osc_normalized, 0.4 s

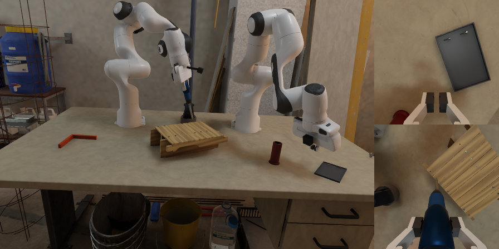R 255 -29 284, 5 27 -96, 97 -26 -2, 36. L 521 538 98, -17 30 -94, 88 47 -1, 7. Camera 1473 -35 515, -94 2 -33, 0 100 5

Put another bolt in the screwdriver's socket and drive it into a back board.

[0.001, 0.001, 0.000, 0.000, 0.000, 0.000, 0.33, -0.010, 0.326, -0.102, -0.225, -0.042, -0.771, 0.79]
